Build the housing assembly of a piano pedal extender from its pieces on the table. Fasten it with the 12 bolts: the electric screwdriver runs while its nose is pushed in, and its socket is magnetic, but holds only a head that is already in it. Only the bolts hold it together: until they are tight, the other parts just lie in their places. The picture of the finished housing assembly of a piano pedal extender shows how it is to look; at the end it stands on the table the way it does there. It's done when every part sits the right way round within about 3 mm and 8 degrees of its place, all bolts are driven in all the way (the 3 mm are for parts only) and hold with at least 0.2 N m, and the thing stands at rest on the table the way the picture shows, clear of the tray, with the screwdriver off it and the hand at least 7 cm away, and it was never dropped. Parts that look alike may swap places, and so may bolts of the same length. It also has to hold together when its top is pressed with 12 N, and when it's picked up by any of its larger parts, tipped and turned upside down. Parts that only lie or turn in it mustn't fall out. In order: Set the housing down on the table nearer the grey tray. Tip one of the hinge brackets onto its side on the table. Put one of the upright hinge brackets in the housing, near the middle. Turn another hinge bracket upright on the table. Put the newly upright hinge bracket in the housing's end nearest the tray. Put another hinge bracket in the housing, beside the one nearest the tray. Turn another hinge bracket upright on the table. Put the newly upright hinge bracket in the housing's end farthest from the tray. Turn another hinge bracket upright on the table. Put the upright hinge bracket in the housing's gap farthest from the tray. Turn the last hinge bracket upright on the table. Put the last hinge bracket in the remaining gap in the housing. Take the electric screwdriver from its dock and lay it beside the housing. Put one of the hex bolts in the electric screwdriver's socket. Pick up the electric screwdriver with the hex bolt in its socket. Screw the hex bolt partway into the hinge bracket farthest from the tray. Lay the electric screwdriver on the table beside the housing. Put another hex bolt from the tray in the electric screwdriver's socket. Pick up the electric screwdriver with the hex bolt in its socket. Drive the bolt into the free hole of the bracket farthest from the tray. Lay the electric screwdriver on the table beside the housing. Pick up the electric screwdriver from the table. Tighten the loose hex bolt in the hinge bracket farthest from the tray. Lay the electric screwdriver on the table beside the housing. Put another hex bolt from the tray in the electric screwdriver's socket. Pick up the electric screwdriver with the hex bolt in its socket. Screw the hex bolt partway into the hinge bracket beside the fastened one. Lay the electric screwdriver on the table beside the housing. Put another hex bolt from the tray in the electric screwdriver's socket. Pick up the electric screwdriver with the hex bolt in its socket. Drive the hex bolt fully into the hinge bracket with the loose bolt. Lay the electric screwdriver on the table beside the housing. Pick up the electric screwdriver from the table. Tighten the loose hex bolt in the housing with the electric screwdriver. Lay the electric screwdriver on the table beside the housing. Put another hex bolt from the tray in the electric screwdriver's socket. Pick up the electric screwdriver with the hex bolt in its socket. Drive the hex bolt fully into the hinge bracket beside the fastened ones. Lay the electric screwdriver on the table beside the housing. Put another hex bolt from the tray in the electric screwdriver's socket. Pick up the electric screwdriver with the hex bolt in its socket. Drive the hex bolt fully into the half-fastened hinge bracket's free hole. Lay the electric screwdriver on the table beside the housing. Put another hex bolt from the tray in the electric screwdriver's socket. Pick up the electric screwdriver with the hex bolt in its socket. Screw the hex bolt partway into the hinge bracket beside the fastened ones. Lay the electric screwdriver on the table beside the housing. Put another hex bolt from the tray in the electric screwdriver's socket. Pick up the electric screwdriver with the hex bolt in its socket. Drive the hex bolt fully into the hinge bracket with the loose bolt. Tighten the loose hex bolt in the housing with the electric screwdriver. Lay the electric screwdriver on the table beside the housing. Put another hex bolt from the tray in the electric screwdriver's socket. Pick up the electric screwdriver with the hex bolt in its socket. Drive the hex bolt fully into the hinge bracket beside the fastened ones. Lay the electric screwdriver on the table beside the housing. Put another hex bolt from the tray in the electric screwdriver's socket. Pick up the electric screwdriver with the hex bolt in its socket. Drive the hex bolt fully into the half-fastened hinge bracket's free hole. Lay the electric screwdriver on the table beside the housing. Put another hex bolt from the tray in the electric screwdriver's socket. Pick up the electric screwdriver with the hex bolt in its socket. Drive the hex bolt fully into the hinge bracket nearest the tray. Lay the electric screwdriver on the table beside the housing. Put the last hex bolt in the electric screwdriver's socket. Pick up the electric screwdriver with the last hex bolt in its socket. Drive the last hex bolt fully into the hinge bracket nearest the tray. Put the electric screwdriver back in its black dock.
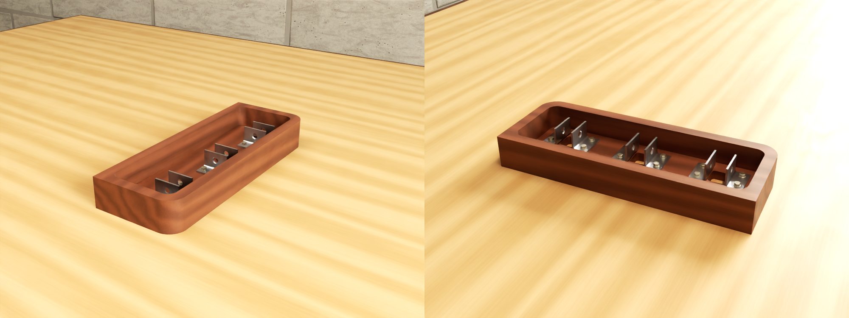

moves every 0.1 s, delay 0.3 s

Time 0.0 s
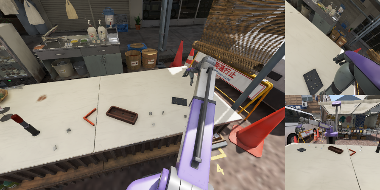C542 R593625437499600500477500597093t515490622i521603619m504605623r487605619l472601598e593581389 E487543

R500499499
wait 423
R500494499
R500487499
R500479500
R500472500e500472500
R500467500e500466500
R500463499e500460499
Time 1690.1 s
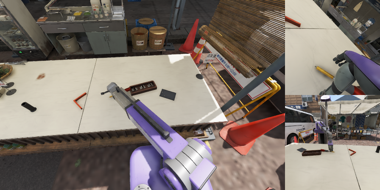C554 R429710406500600499465501594093t515490622i521604619m504604623r488602621l473596601e457653362 E495554

R520493505501495511500t500510500i500491503m500490500r500491500l500492504
R522493506501494514500t500511500i500490503m500489500r500490500l501493503
R523494507501493517500t500511500i500490502m500489500r500489500l501494503
R522495508501493518500t500511500i500490501m500489500r500490500l500493503
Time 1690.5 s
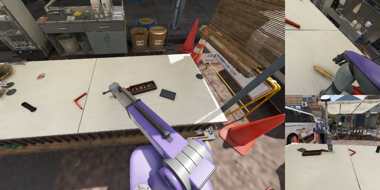C554 R432709407495600499463499593091t515494622i521600620m504601623r488601620l472597601e461653362 E495554

R522496508501493517500t500510500i500490501m500490500r500490500l500493502
R521498507501493517500t500506500i500497501m500498500r500495500l500496501
R521499508500493517500t501518498i500491501m500496499r500496500l500497501
R522500509499493518500t502529494i499485500m500492499
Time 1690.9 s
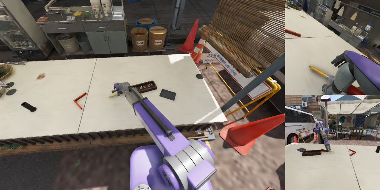C554 R439707409474596499456489589065t515507622i521587623m504587623r488588620l472588605e477654365 E495554

R522501510499494517500t502531491i499482499m500490498
R521500509500495515500t502521493i499487498m500491499
R517500507500496511500t498478505i501511500m500504501
Rt498471507i501515500
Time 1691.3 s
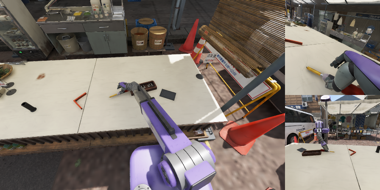C554 R445706413453588496452478585032t517530619i521574624m504580622r488583620l472584606e492660370 E495554

R504499501
Rt499489501
hold
hold
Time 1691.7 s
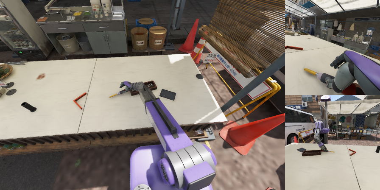C554 R450706415443582494451472583046t516519622i521579623m504581623r488583620l472584606e502666374 E495554

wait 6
R501500499
R501507499500500499500
R501515498500501498500
R500520500
R499519502
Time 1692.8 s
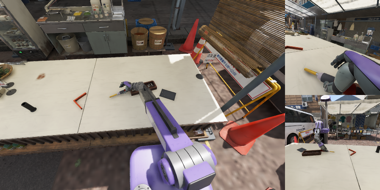C554 R450706415443582494451472583054t515513622i521582623m504582623r488583620l472584606e502666374 E495554

R499517504
R499514504
R499510503
R500506502t500503500i500496500m500498500r500498500l500498500
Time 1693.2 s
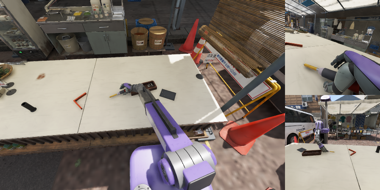C554 R450713415444583494451473583054t515513622i521582623m504582623r488583620l472584606e501671375 E495554

R500503500t500505500i500494500m500495500r500495500l500495501
Rl500497501
Rm500496500r500496500l501500500
Rl500499500
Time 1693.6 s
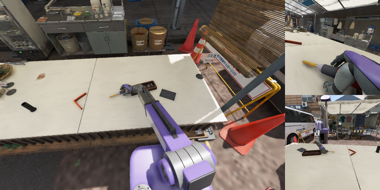C554 R449718416445583494451473583053t515514622i521581623m504582623r488582620l472584606e500675376 E495554

Rl500498500
Rt500498500
Rt501504499i500496500m500498500
Rt500502500i500499500r499497500l500493501
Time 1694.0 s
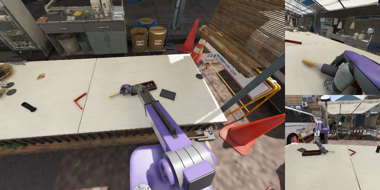C554 R449718417445583494451473583043t515518622i521576623m504576623r488577620l473580607e500675376 E495554

Rt500505500i500496500m500495500r499494500
Rt500504500i500496500m500495500l500495501
Rt500504500
Rt500504499i500499500m500499499
Rt500509498i500497500m500498499
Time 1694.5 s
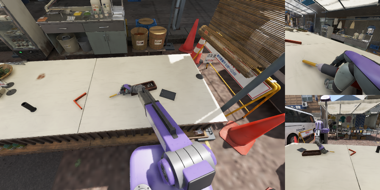C554 R449718417445583494451473583038t515520622i521574623m504574623r487575620l472574607e500675376 E495554

Rt501510497i500496499m500497499r500494500l500495500
Rt501512497i500494499m500496499
Rt501510497i500494499m500496499l500495500
Rr500497500l500497500
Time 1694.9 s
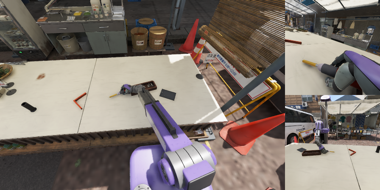C554 R449718417445583494451473583029t515526621i521570623m504570622r487571620l472573608e500675376 E495554

R501499500t501508498i500496500m500497500l500497500
Rr500498500
Rt501508497i500495499m500498500r500498500l500498500
Rt501509497i500494499m500498500r500497500l500497500
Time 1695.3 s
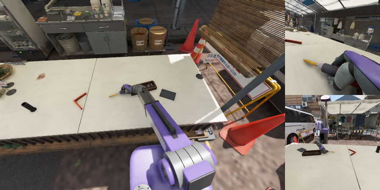C554 R449718416445583494451474583017t515533620i521565622m505565621r487565620l472567608e500675376 E495554

Rt501510497m500498500
hold
Ri499494499m500498500r500499500l500499500
Rt501511497i499493499r500499500l500499500
Rr500498500
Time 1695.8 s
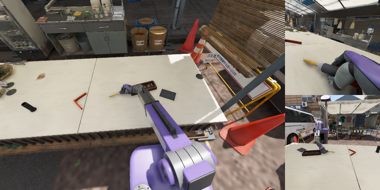C554 R449718417445583494451473583014t515534620i521565623m505562621r487561620l472563608e500675376 E495554

Ri500492498m500499500l500498500
Rt502512496i500491498m500498500r500498500
Rl500498500
hold
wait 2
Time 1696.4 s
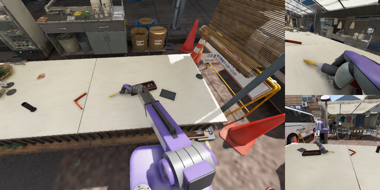C554 R449718417445583494451473583013t515534621i521564623m505560621r487559620l473561608e500675376 E495554

Rr500499500
hold
Rt501513496m500499500
hold
Ri500491498
hold
Rt502512496
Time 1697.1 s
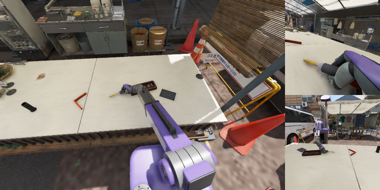C554 R449718417445583494451473583012t515534621i521564623m505558621r487558620l473560608e500675376 E495554

R500497499
R501488499
R503476500500499499500
R510465505501498496500t503513495
R518459511502496493500
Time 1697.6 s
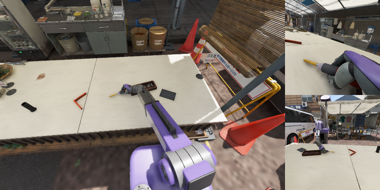C554 R449718417445583494451473583012t515534621i521564623m505558621r487557620l473560608e500675376 E495554

R527458517504493490500
R533459521505491487500
R536463523506491485500
R535467522507491484500
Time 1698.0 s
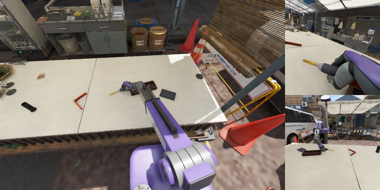C554 R452708418449586494448475582012t514534621i521564623m505558621r487557620l473560608e502664378 E495554

R531471521508490484500
R527474520508490484500
R524476519509490484500
R522477517509490484500i499491498
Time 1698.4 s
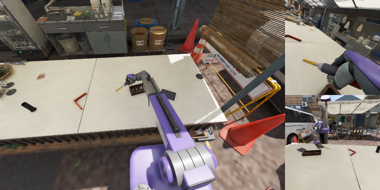C554 R465694426466594496435480573012t515535621i521564623m505558621r487557620l473560608e509648387 E495554

R520478513510490485500
R520479511510490485500
R519481509511490485500
R519483507511490486500t503512496
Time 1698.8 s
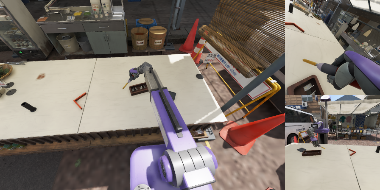C554 R476686434487599503422487561011t515535621i521564623m505558621r487557620l473560608e511637393 E495554

R519485505512490486500
R520487504512490487500
R521488503513490487500
R523489503513490488500
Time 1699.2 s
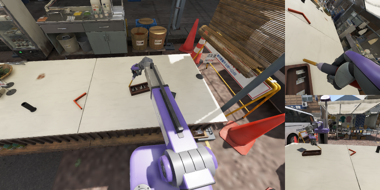C554 R483680439505598517413496549011t515535621i521564623m505558621r487557620l473560608e512629395 E495554

R525490502513490488500
R528493501513490488500
R532496500514490489500
R535499499514491490500
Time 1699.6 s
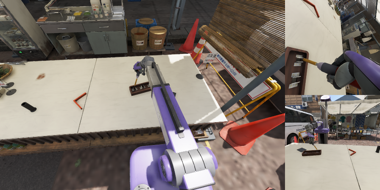C554 R491675441517592534407504537011t516535621i521564623m505558621r487557620l473560608e514625392 E495554

R534501500512492492500t501511496
R531504501509494493500
R523507501506496496500
R515509501504498498500t501512496i500489498m500499500r500499500l500498500
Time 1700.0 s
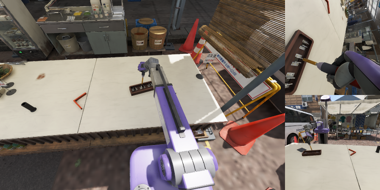C554 R503674443524581553404511526011t516536621i521564623m505558621r487557620l473560608e521626386 E495554

R508506500502499499500
R503502499
Rt501513495i499490498
hold
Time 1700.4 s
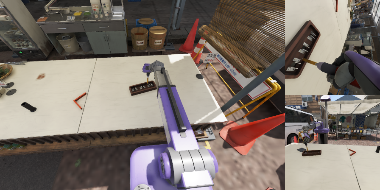C554 R512676444525574562403515521010t516536621i521564623m505557621r487557620l473559608e528630384 E495554

hold
hold
hold
hold
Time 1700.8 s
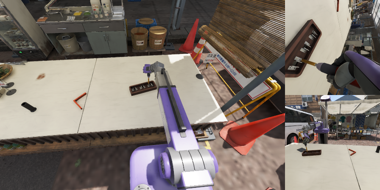C554 R513677444526573563404516521010t515535621i521563623m505557621r487557620l473558608e529631384 E495554

hold
hold
hold
hold
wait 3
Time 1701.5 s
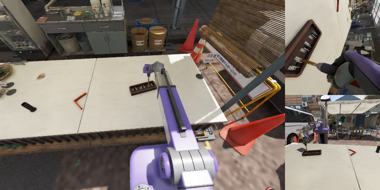C554 R513677444526573563404516521010t515535621i521563623m505557621r487557620l473558608e529631384 E495554

hold
hold
hold
Rt502514495
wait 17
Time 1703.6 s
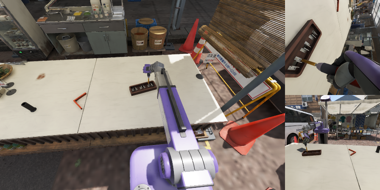C554 R513677444526573563404516521010t515535621i521563623m505557621r487557620l473558608e529631384 E495554

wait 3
R501501500502500501500
R501504501504500502500
R501509501504500503500t501514494
R501512500
R501512499
R501508499
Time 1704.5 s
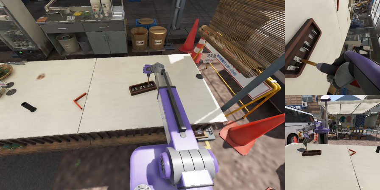C554 R513679445525572565403514522010t515535621i521563623m505557621r487557620l473558608e529633383 E495554

R501503499t502514495
R501502498
hold
hold
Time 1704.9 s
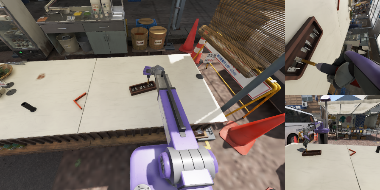C554 R513683445524571566403512522010t515535621i521563623m505557621r487557620l473558608e530638383 E495554

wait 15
Ri500491498
hold
hold
hold
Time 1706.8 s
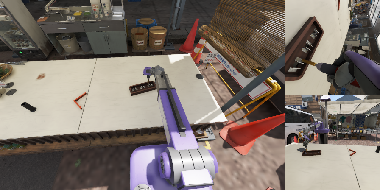C554 R513684445524571566403512522010t515535621i521563623m505557621r487557620l473558608e530638383 E495554

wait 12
Rt503515494
Ri499491498
hold
hold
hold
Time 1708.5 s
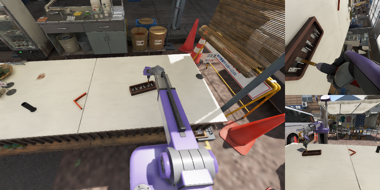C554 R513684445524571566403512522010t515535621i522563623m505557621r487557620l473558608e530638383 E495554

hold
Rt501513496
R500499499
hold
Rt501513495
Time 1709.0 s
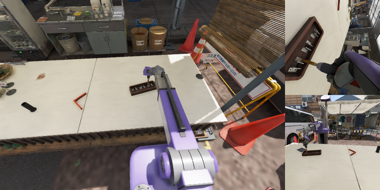C554 R513684445524571566403512522010t516535621i521564623m505557621r487557620l473558608e530638383 E495554

R501498499501500500500
hold
hold
hold
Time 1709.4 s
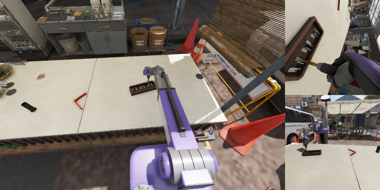C554 R513684445524571566403512522010t515535621i521563623m505557621r487557620l473558608e530638383 E495554

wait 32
R500498500
R500499500
hold
R501500499
hold
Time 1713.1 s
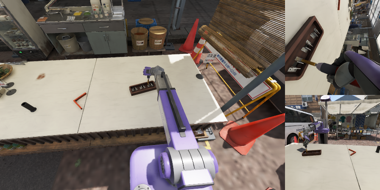C554 R513684445524571566403512522010t515535621i521563623m505557621r487557620l473558608e530639383 E495554

hold
hold
R501499499
hold
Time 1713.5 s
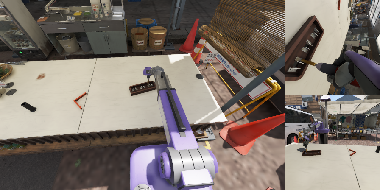C554 R513685445524571566403512522010t515535621i521563623m505557621r487557620l473558608e530639383 E495554

hold
hold
R500498498
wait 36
R501499499
hold
hold
R500499499
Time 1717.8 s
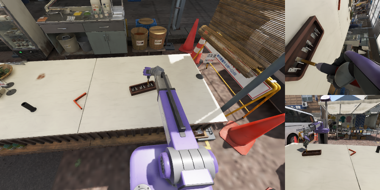C554 R513685445524571566403512522010t515535621i521563623m505557621r487557620l473558608e530639383 E495554

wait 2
R501499498
hold
R501500499
hold
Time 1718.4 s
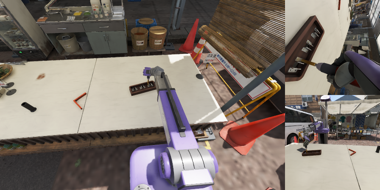C554 R513685445524571566403512522010t515535621i521563623m505557621r487557620l473558608e530640383 E495554

hold
hold
hold
hold
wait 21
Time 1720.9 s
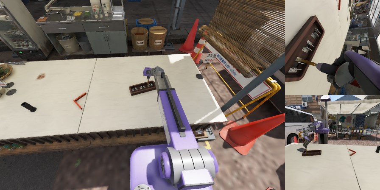C554 R513686445524571566403512522010t515535621i521563623m505557621r487557620l473558608e530640383 E495554

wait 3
R501499499t502516493i499489497m500499499
R501500499t504526487i499483495m500496498
R500501499t504528485i499481494m500495498
R500501499t505528485i499481494r500499500
R500502499t505527486
R501502499
R501502499
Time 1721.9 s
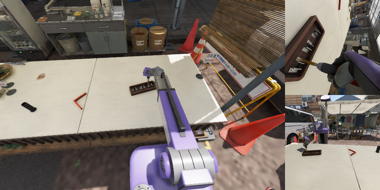C554 R513686445524571567403512522005t514537620i521563623m505553619r487556620l473558608e530640383 E495554

hold
R500502499
hold
hold
R501502499
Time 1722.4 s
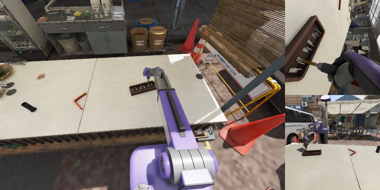C554 R513686445524571567403512522005t514537620i521563623m505552619r487556620l473558608e530641383 E495554

hold
hold
R500502500
R500503500
